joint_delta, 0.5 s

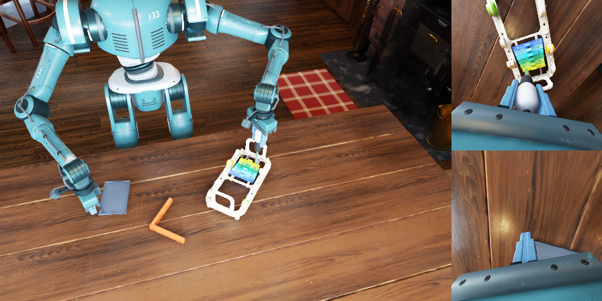R joints 47 34 -58 71 56 -83 100, 517 -258 31, 0 -1 -100, -94 -34 0, 0. L joints 68 63 -76 96 80 -86 -39, 460 354 173, -1 0 -100, -95 -32 1, 34. Torso joints 448. Base. Camera 1309 -23 1074, -66 20 -72, 26 96 2

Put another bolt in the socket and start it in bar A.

L499501501504499500503466 B500500500
